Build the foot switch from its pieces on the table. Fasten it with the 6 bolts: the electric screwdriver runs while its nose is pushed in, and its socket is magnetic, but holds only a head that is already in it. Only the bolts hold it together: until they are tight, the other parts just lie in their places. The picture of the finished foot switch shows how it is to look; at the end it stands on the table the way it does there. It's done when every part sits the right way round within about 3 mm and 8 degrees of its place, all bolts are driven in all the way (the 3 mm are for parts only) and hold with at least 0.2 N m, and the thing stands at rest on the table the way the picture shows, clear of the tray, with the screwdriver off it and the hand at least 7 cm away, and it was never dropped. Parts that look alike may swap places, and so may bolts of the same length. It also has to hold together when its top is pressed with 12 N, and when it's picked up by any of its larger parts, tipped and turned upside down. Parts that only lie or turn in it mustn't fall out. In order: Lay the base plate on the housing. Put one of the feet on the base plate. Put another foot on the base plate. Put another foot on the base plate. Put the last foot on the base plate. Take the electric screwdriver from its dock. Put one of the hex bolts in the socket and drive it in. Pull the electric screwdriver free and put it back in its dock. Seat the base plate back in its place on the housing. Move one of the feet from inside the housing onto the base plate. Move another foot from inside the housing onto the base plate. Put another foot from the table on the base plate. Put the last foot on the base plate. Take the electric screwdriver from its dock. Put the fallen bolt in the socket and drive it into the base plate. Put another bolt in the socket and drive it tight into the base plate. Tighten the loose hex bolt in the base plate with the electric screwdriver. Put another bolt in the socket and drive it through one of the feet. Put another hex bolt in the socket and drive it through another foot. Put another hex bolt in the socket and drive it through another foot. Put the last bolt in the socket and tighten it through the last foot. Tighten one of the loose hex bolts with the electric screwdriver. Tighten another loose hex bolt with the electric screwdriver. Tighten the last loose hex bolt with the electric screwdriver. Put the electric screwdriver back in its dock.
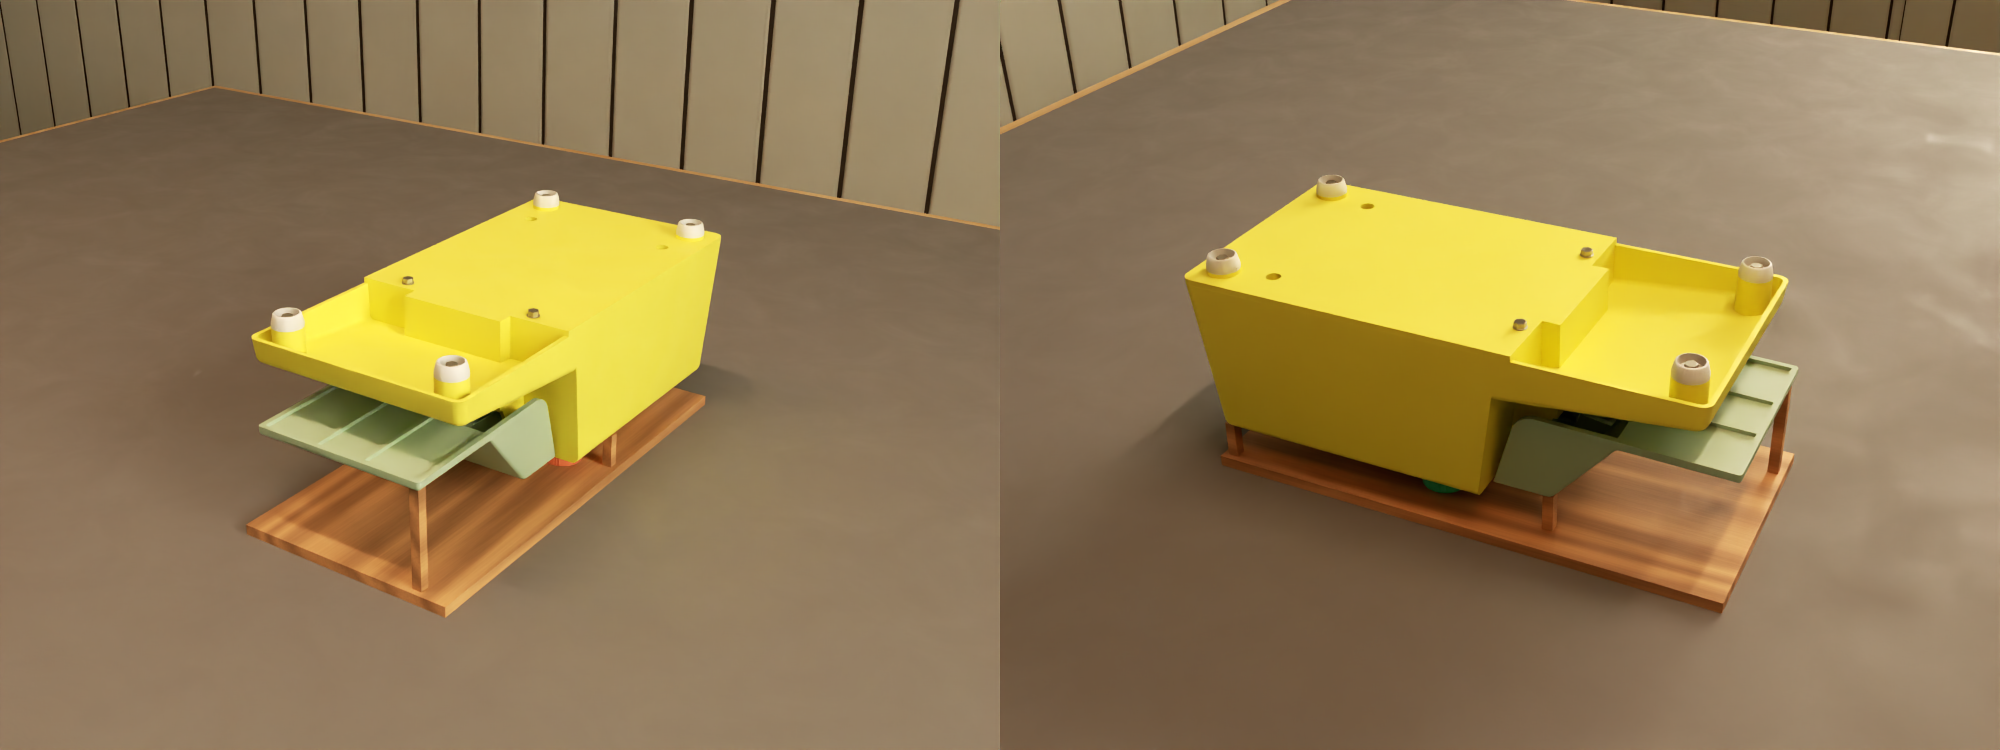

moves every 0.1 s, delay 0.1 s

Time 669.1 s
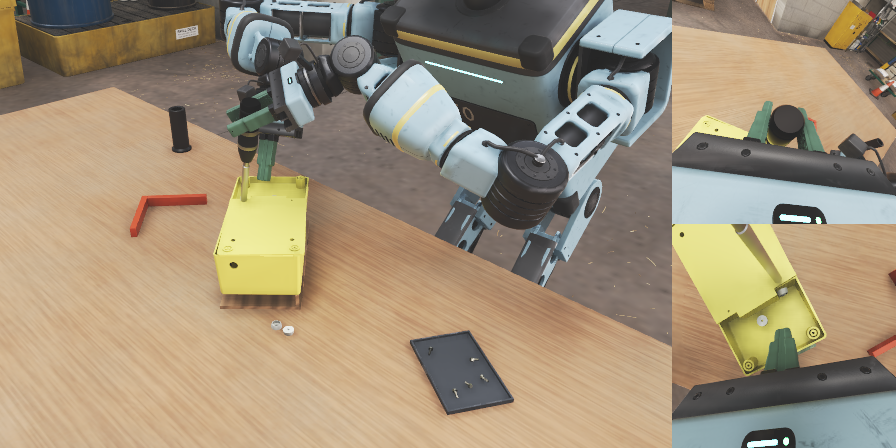C530 R469635520487589456404500529000e450585617 L460597494409541495486480597032e567604454

hold
hold
hold
hold
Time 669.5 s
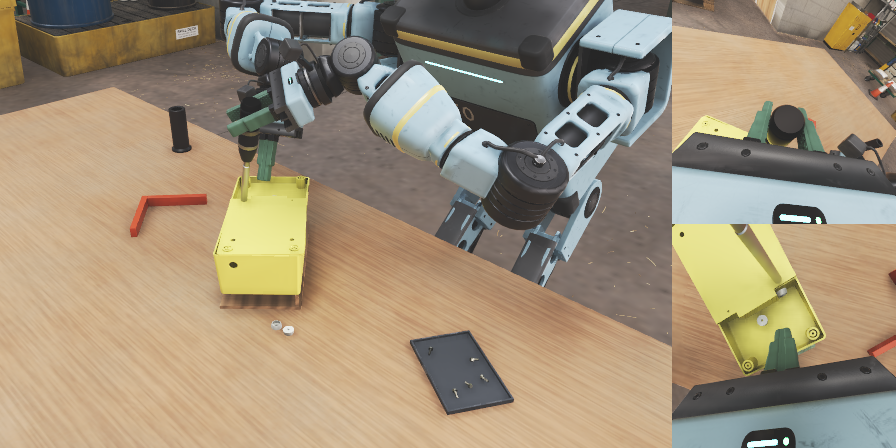C530 R469635520487589456404500529000e450585617 L460597494409541495486479597033e567604454

R500500500
R500498499
R500494499499503498500
R500490499498507494500e501493502
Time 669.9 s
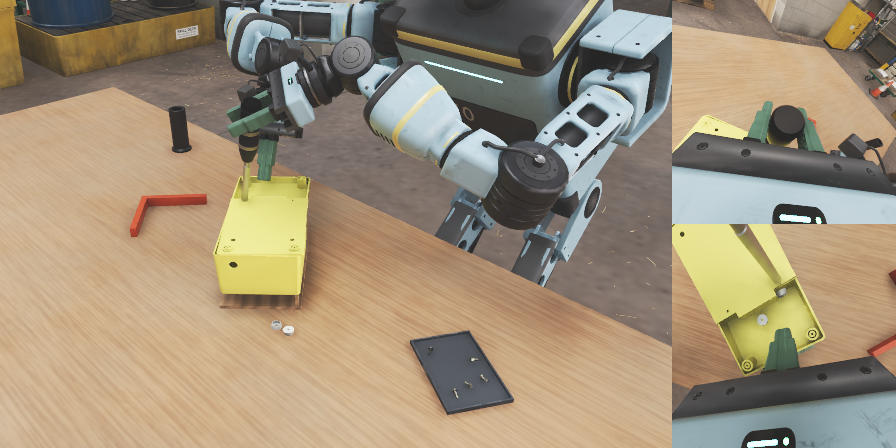C530 R469635520487589456404500529000e450585617 L460598494409542496486480597032e567604454

R500486499497512490500
R500484498496518487500
R500483498496522483500
R499483498496524481500
